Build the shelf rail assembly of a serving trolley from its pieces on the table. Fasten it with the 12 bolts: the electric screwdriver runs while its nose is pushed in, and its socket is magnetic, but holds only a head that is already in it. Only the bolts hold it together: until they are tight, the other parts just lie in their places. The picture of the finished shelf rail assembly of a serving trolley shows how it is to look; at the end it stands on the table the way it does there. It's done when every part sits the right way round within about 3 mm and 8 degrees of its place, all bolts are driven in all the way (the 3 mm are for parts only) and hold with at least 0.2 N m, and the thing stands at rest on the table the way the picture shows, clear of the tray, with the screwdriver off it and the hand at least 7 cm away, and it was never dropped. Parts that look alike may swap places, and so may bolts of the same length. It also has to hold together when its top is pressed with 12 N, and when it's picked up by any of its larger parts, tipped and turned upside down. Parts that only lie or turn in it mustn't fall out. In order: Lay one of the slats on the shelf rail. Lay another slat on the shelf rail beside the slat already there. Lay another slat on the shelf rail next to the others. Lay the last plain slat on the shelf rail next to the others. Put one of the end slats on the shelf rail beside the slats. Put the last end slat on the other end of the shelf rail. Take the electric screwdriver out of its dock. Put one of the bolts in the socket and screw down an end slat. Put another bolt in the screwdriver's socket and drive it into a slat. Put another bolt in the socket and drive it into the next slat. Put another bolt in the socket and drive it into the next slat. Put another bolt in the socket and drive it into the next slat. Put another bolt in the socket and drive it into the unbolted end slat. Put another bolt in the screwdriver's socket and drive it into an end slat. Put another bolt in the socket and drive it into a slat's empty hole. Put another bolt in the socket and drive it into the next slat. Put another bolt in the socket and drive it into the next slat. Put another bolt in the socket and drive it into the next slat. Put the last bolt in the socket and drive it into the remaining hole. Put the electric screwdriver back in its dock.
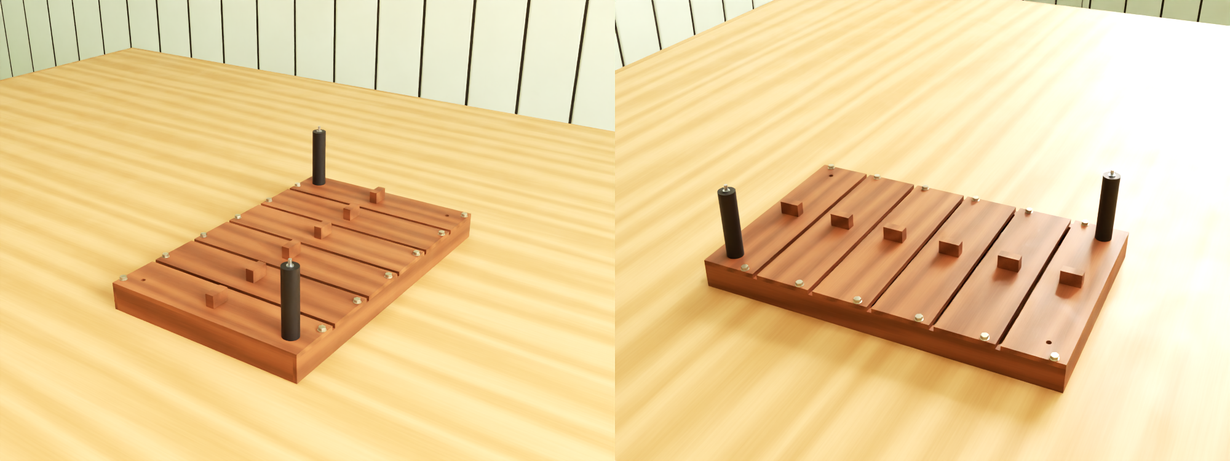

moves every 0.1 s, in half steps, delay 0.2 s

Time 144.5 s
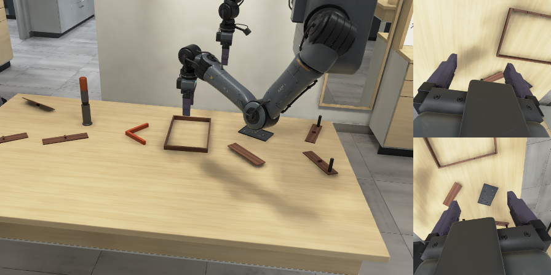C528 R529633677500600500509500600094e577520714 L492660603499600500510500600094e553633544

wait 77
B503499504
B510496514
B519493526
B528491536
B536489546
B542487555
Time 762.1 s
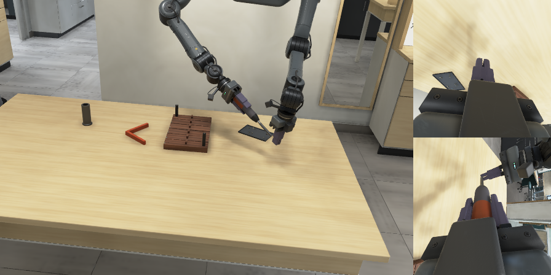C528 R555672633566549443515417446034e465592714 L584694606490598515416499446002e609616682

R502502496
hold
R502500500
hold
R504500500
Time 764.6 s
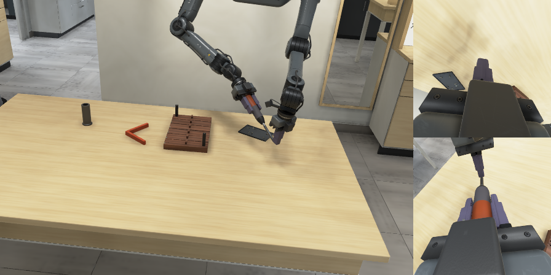C528 R564673637546551428415502447034e478614736 L583694606490598515416499446000e609616682

L500502500500500500512
hold
hold
hold
hold
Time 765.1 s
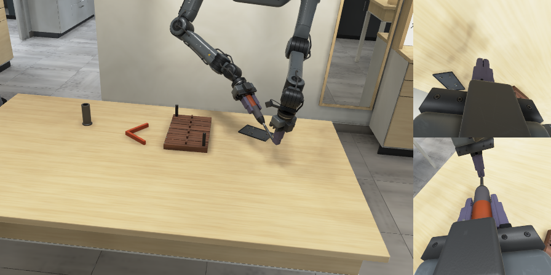C528 R564673637547552428416502446034e478614736 L583694606490598515416499446007e609616682

hold
R500500500
hold
hold
R498496502
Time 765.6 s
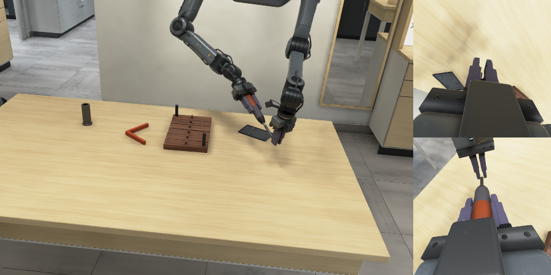C528 R564673637547550427415502447034e478614736 L583694606490598515416499446012e609616682

R496494504e490494497
R493490509
R490486515
R488484520
R490486517
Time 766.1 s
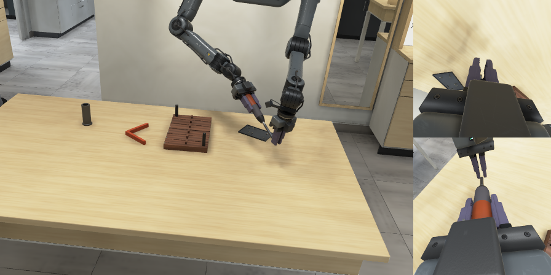C528 R563672638547550427415502447034e476613736 L584694606490598515416499446012e609616682

R493490511
R498494504
hold
hold
hold
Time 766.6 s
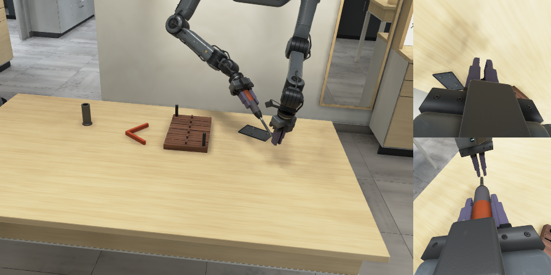C528 R561669642547550427415502447034e472612739 L583694606490598515416499446012e609616682

hold
hold
hold
hold
hold
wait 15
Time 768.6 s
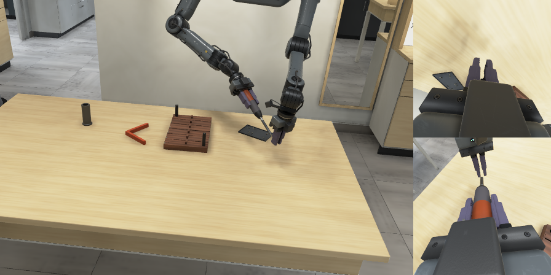C528 R561669641547550427415502447034e472612739 L583694606490598515416499446012e609616682

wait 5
L500500500500500500497
R493496505502500502500 L501500508500494498506
R481492512504500504500 L502500518501484494500
R460486523509500505500 L503504542503470490500
R440482535515500508500 L503504564502454486500
R425476545520500512500 L504506584504440483500
R417474552522500514500e430452522 L505510596504430479500
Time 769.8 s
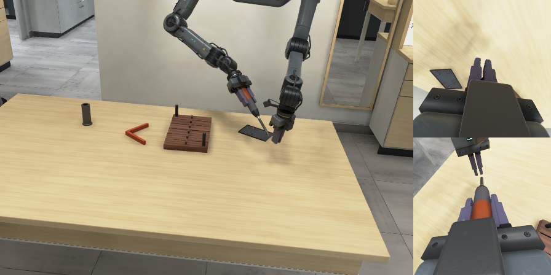C528 R557668644545555430415502447034e468610741 L584694610492599515423503436008e609619687

R413472552524500515500 L508512600501426478500
R410474555524500515500 L508514602501426478500
R410478553524500515500 L508522602499426478500
R409484551524500515500 L510530602497426478500
R409488551524500515500e458448505 L512536599495426478500
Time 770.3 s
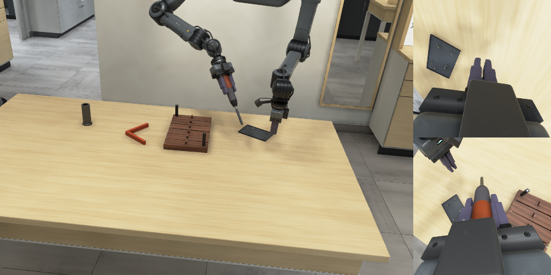C528 R534661659537574444415502447034e450598748 L586697637501599515481515403008e617625710

R408494553526500517500 L511542597495426478500
R407498551526500517500 L511546591494432481500
R409502549526500515500 L508546582494440483500
R411508547526500517500 L505538564496454484500e488492536
R411514547526500517500 L503524540497470490500
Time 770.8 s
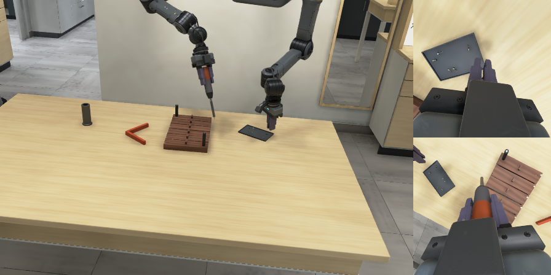C528 R509659673524590464415501447034e439585750 L588707664511598515551507414008e624626725

R415520546524500515500 L504512518497486494500
R413524548524500517500
R421524544524500515500 L500500502500500500500
R432526536520502514500
R451522528515502510500
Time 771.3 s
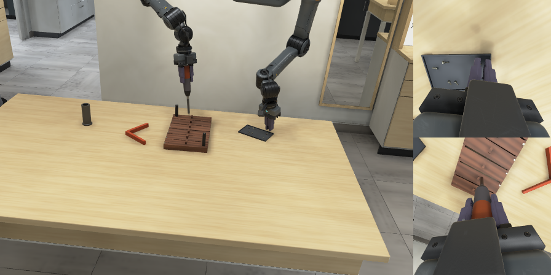C528 R485663687509599487415501447034e435578752 L589713674515598515571500430008e621625731

R468514518511500507500
R483506508
L500500498
hold
hold
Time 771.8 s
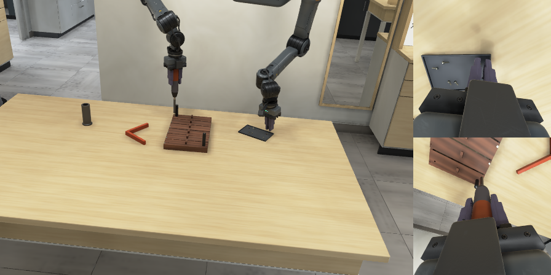C528 R473669693501600500415501448034e435577752 L589713674515598515571500430008e621625731

hold
hold
hold
hold
hold
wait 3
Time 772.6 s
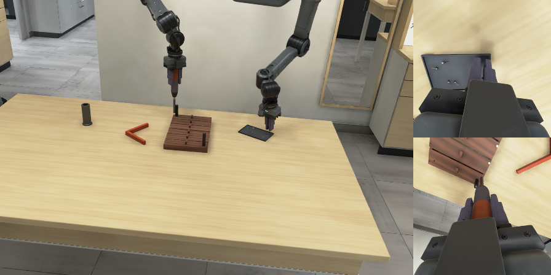C528 R473669693501600500415501448034e435577752 L589713674515598515571500430008e621625731

hold
hold
hold
hold
hold
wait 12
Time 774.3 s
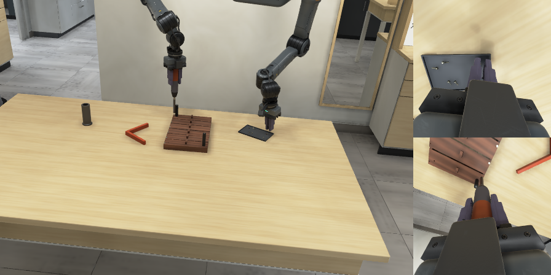C528 R473669693501600500415501448034e435577752 L589713674515598515571500430008e621625731

hold
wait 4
R498500500
R496504502
R495510505
R495512505
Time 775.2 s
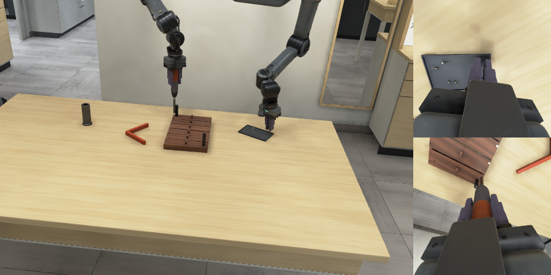C528 R473669693501600500415501448034e435577752 L589713674515598515571500430008e621625731

R496512504
R496510504
R498506500
R498504498
hold
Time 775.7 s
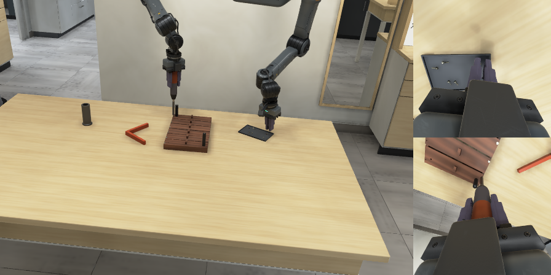C528 R472673695501600500415501448034e435578753 L589713674515598515571500430008e621625731

R500500500
hold
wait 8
R498500500
R500502500
R500504500
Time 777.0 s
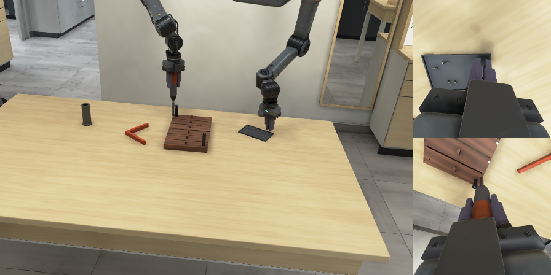C528 R472673694501600500415501448034e435578753 L589713674515598515571500430008e621625731

R500504498
R500502498
hold
R500502498
R502502498
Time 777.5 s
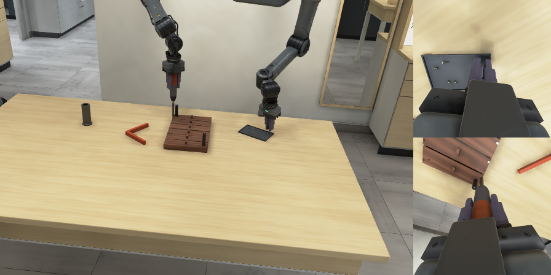C528 R471674694501600500415501448034e436579753 L589713674515598515571500430008e621625731

hold
R504502500
R502502504
hold
R500502504
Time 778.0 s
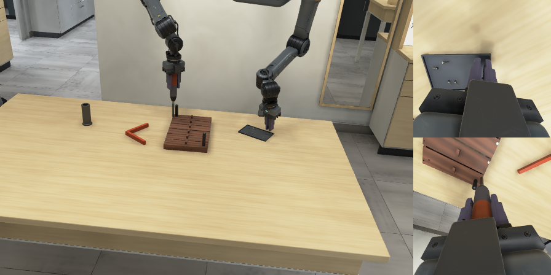C528 R472675694500600500415500448034e436579753 L589713674515598515571500430008e621625731

R498502504
R498502502
R498502500
R498500498
R500500496
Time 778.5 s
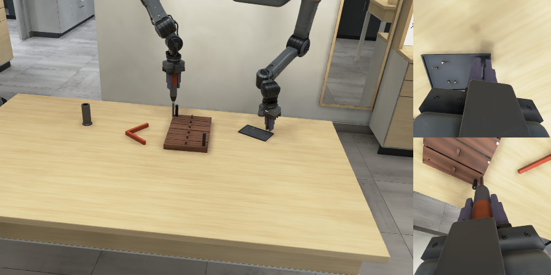C528 R472675694501600499415501448034e436579754 L589713674515598515571500430008e621625731

hold
R500500500
R500500502
R502500504
R502500504
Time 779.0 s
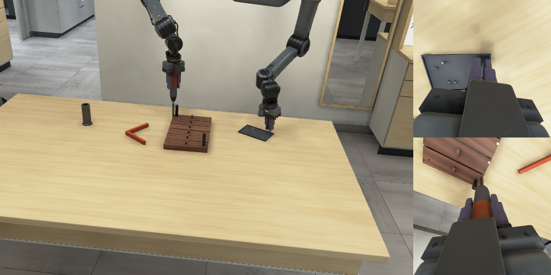C528 R472675694501600500415501448034e436579753 L589713674515598515571500430008e621625731

R502500504
R500500504
R500500504
hold
hold
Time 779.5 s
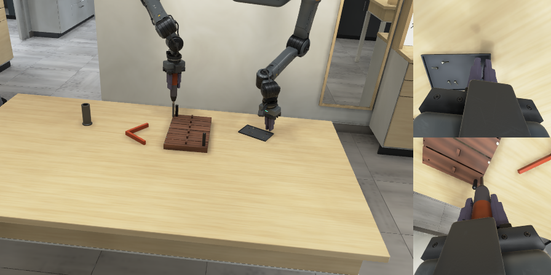C528 R472675695500600499415500448034e436579754 L589713674515598515571500430008e621625731

hold
hold
hold
hold
hold
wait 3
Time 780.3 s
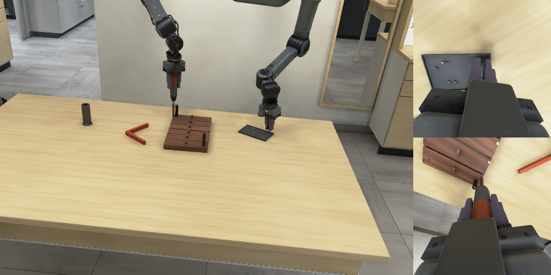C528 R472675695500600499415500448034e436579754 L589713674515598515571500430008e621625731

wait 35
L500504500
R500502502 L498508502
R500506500 L500514502500498500500
R500508498 L502520502
R500508498 L500520504
